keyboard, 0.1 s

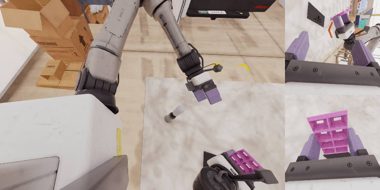R 341 411 -79, 89 38 24, 37 -30 -88, 60. L 266 361 152, 43 34 -84, -16 -88 -44, 94. Base. Camera 1376, 0 91 42, 100 0 0

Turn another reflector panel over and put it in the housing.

R> r1 w5 q3 l1 x6
